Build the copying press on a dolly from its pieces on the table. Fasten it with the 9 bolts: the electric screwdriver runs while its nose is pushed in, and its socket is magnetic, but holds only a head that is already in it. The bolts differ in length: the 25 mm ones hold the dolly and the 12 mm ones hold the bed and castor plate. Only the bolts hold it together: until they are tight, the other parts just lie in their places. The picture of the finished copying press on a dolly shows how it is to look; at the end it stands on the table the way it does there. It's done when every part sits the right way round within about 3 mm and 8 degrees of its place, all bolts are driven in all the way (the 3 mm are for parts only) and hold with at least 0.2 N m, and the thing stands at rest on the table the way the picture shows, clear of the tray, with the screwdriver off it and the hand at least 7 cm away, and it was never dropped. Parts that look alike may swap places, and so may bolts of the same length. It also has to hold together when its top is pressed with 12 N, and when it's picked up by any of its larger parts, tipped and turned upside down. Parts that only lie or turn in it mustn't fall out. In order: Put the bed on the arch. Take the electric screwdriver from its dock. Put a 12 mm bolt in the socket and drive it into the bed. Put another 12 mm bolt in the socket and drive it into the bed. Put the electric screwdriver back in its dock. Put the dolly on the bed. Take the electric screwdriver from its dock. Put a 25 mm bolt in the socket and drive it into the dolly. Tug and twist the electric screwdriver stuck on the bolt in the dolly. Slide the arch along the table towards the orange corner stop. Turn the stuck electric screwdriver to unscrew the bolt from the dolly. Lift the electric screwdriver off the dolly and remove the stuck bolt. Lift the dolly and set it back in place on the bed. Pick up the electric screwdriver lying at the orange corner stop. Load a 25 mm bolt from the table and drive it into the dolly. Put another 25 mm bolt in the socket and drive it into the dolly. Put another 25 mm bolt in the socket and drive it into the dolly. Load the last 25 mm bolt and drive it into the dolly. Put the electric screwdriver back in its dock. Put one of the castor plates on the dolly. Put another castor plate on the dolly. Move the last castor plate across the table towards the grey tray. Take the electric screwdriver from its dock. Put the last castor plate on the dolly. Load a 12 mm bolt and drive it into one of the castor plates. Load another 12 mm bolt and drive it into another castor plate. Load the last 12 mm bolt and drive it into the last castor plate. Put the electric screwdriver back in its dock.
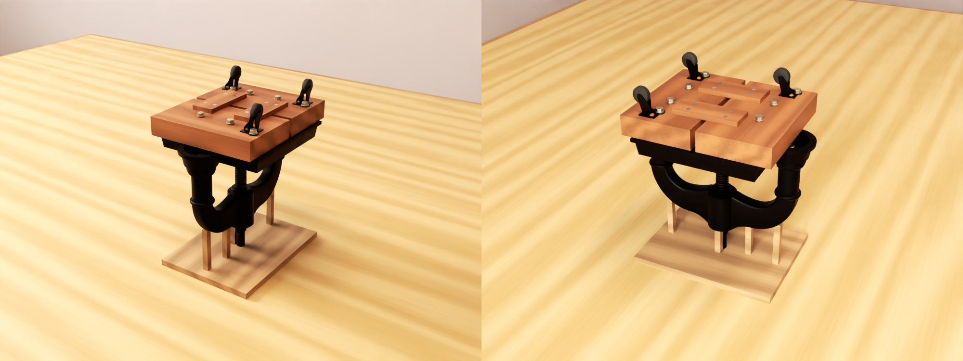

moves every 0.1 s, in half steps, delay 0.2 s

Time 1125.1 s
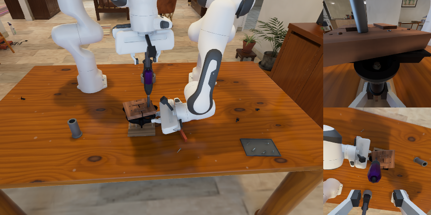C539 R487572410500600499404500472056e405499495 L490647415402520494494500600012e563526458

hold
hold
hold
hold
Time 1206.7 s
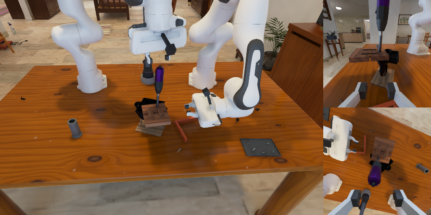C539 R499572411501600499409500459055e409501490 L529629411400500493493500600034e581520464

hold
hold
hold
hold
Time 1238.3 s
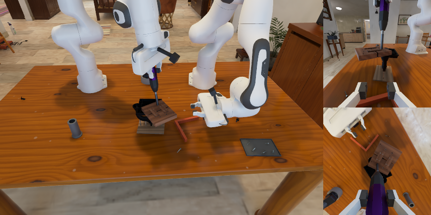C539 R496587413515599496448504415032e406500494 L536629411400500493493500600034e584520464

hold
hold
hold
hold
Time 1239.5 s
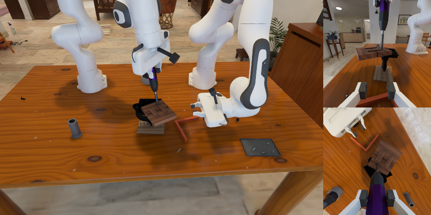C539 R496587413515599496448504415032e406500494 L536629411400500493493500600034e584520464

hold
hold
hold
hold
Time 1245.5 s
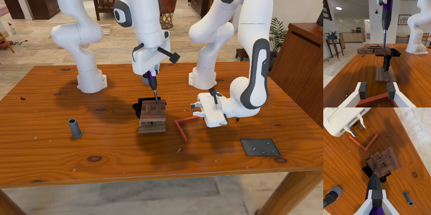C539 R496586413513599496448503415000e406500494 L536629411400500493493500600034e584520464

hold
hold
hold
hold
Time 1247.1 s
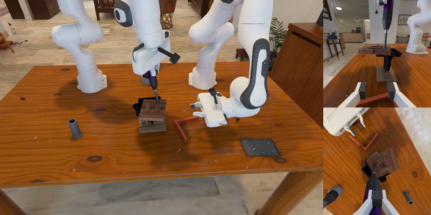C539 R496586413512599497448504415000e407500493 L536629411400500493493500600034e584520464

hold
hold
hold
hold
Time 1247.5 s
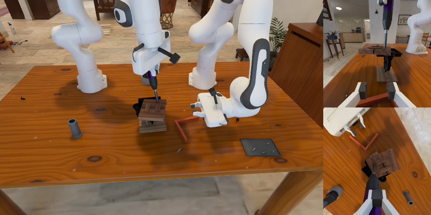C539 R496586413513599497448504415000e407500493 L536629411400500493493500600034e584520464

hold
hold
hold
hold
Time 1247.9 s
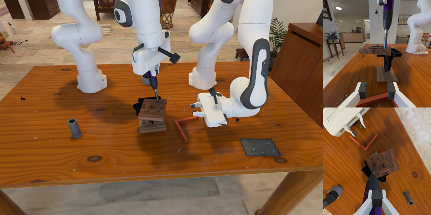C539 R496586413513599496448504415000e407500493 L536629411400500493493500600034e584520464

hold
hold
hold
hold
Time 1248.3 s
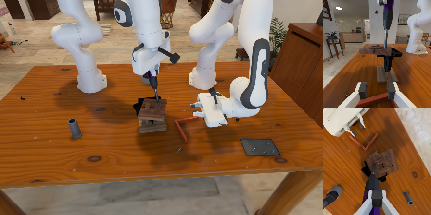C539 R496586413513599496448504415000e407500493 L536629411400500493493500600034e584520464

hold
hold
hold
hold
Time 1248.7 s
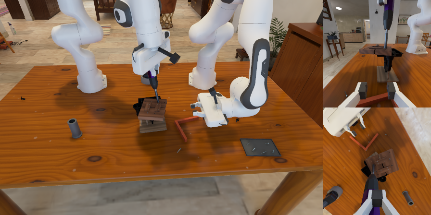C539 R496586413513599496448504415000e407500493 L536629411400500493493500600034e584520464

hold
hold
hold
hold
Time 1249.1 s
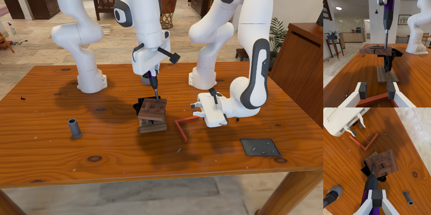C539 R496586413513599497448504415000e407500493 L536629411400500493493500600034e584520464

hold
hold
hold
hold
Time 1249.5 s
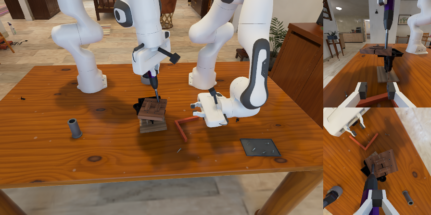C539 R496586413513599496448504415000e407500493 L536629411400500493493500600034e584520464

hold
hold
hold
hold
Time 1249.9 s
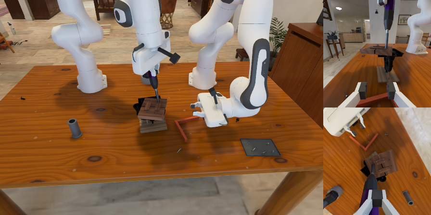C539 R496586413513599497448504415000e407500493 L536629411400500493493500600034e584520464

hold
hold
hold
hold
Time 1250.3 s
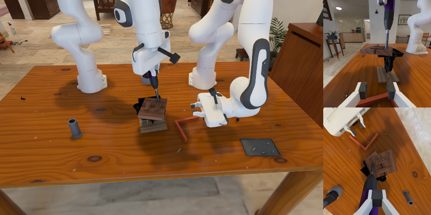C539 R496586413512599497448504415000e407500493 L536629411400500493493500600034e584520464

hold
hold
hold
hold
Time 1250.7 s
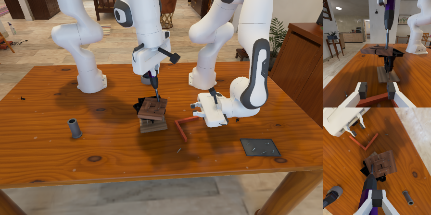C539 R496586413512599497448504415000e407500493 L536629411400500493493500600034e584520464

hold
hold
hold
hold
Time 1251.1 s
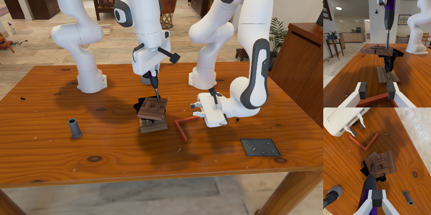C539 R496586413513599497448504415000e407500493 L536629411400500493493500600034e584520464

hold
hold
hold
R499506501500500503500
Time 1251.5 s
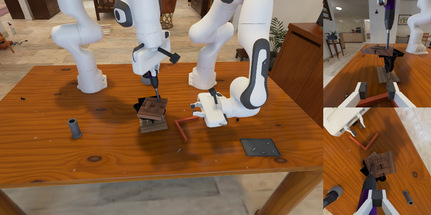C539 R496586413513599496448504415000e407500493 L536629411400500493493500600034e584520464

R500500500500500500500
hold
hold
hold
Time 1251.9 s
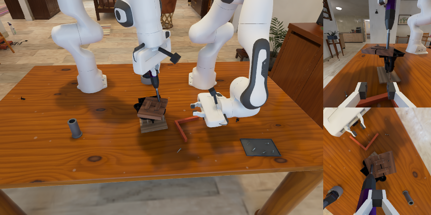C539 R496586413513599497448504415000e407500493 L536629411400500493493500600034e584520464

hold
hold
hold
hold
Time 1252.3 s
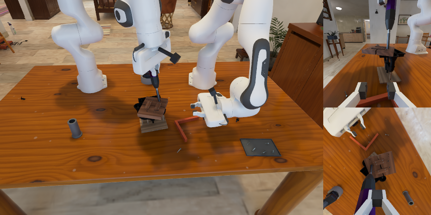C539 R496586413513599496448504415000e407500493 L536629411400500493493500600034e584520464

hold
hold
hold
hold
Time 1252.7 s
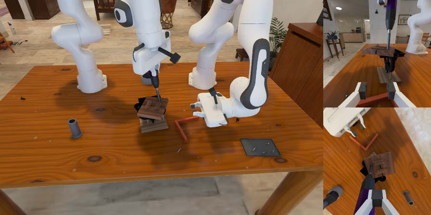C539 R496586413513599496448504415000e407500493 L536629411400500493493500600034e584520464

hold
hold
hold
hold
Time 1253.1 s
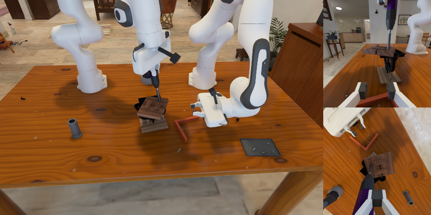C539 R496586413513599497448504415000e407500493 L536629411400500493493500600034e584520464

hold
hold
hold
hold
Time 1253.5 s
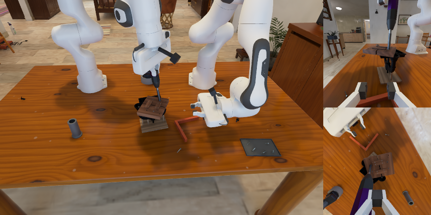C539 R496586413513599496447504415000e407500493 L536629411400500493493500600034e584520464

hold
hold
hold
hold
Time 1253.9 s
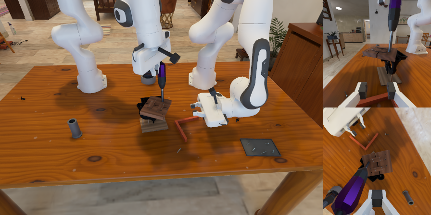C539 R496586413513599497448504415000e407500493 L536629411400500493493500600034e584520464

hold
hold
hold
hold
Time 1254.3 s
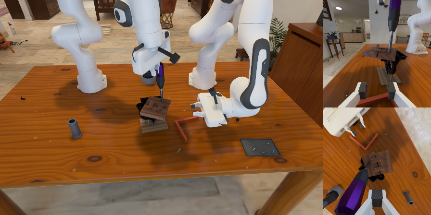C539 R496586413513599497448504415000e407500493 L536629411400500493493500600034e584520464

hold
hold
hold
hold
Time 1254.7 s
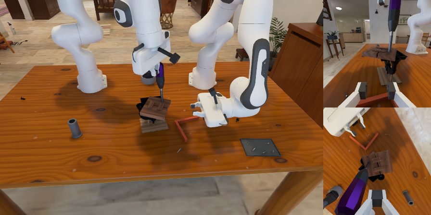C539 R496586413513599497448504415000e407500493 L536629411400500493493500600034e584520464

hold
hold
hold
hold
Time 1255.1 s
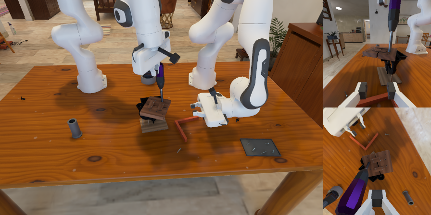C539 R496586413513599497448504415000e407500493 L536629411400500493493500600034e584520464

hold
hold
hold
hold
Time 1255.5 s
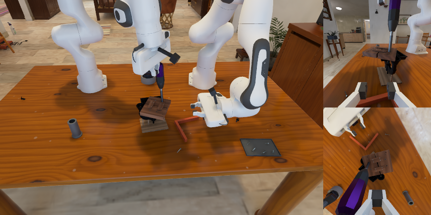C539 R496586413513599497448504415000e407500493 L536629411400500493493500600034e584520464

hold
hold
hold
hold
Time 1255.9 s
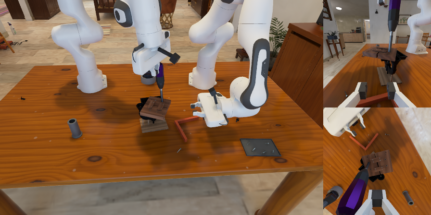C539 R496586413513599497448504415000e407500493 L536629411400500493493500600034e584520464

hold
hold
hold
hold
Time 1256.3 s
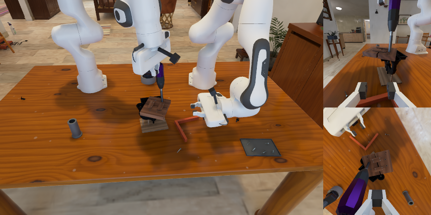C539 R496586413513599497448504415000e407500493 L536629411400500493493500600034e584520464

hold
hold
hold
R503500500
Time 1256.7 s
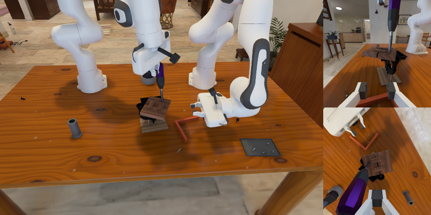C539 R496586413513599497448504415000e407500493 L536629411400500493493500600034e584520464

R504500499
R507500499
R507500499
R508500500
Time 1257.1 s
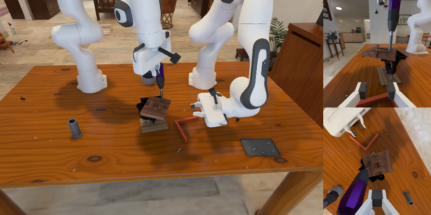C539 R496586413513599497448504415000e407500493 L536629411400500493493500600034e584520464

R510500499
R510500499
R508500500
R508500500
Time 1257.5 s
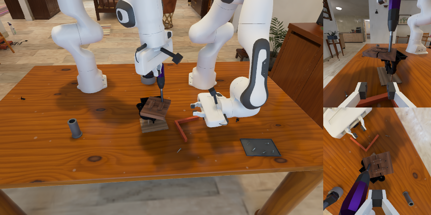C539 R498586412513599497448504415000e408500492 L536629411400500493493500600034e584520464

R510500499
R510500499
R510500499
R508500500
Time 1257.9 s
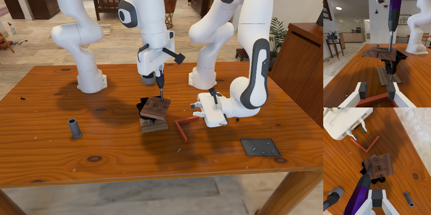C539 R500586412512599497448504415000e408501491 L536629411400500493493500600034e584520464

R508502500
R510500499
R508500497
R508496497
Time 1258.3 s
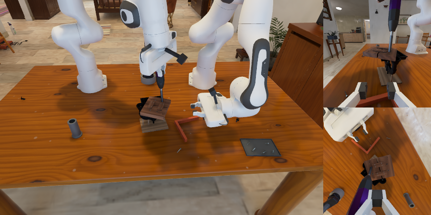C539 R502587412513599497448504415000e409501489 L536629411400500493493500600034e584520464

R510494499
R510490499
R506486497
R503478497
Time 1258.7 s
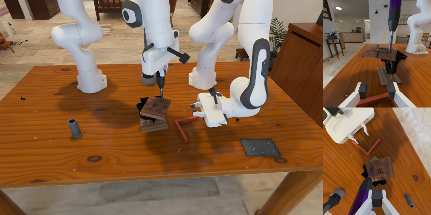C539 R504586411513599496448504415000e410502488 L536629411400500493493500600034e584520464

R499470499
R494466500500500500540
R492468500500500500540
R489470503500500500540
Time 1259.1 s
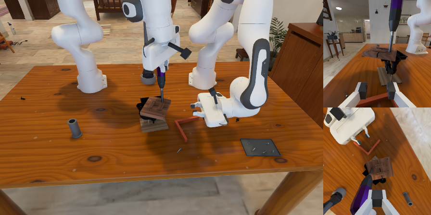C539 R504580411513599497448504415000e410502489 L536629411400500493493500600034e584520464

R486478506500500500538
R483488509
R484496507
R487498504
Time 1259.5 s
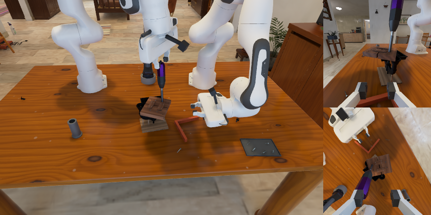C539 R502575412513599496448504415054e408500492 L536629411400500493493500600034e584520464

R493498501
hold
hold
R500500500
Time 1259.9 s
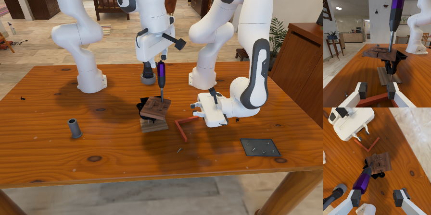C539 R500574413513599496448504415056e406500495 L536629411400500493493500600034e584520464

hold
hold
hold
hold
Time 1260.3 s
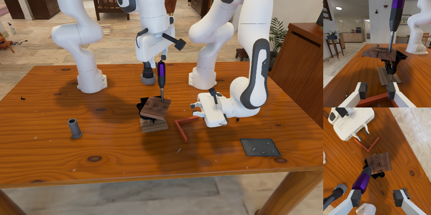C539 R500574413513599496448504415056e406500495 L536629411400500493493500600034e584520464

hold
hold
hold
hold
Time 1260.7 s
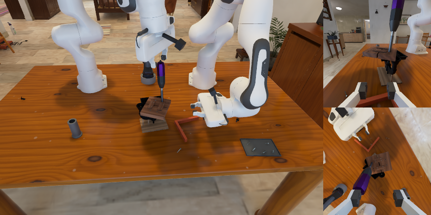C539 R500574413513599496448504415056e406500495 L536629411400500493493500600034e584520464

hold
hold
hold
hold
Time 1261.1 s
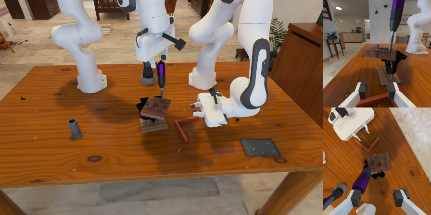C539 R500574413513599496448504415056e406500495 L536629411400500493493500600034e584520464

hold
hold
hold
hold
